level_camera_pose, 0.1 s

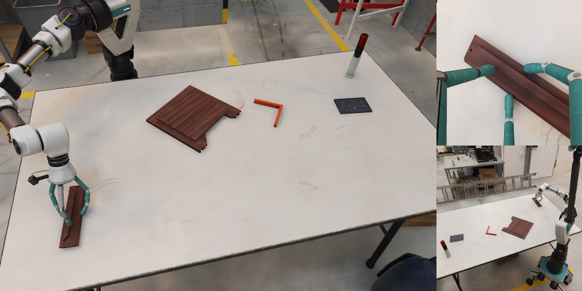R -483 997 547, 1 91 -40, -15 40 90, 55, tips 0 -32 200, 30 16 200, -30 17 200. Base. Camera 1783, 1 76 66, 100 -1 0
R379749387501591460485540590055t500500500i500500500m500500500 B500500500

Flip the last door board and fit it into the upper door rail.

R381749389493591459503541591040i480497496m519497496
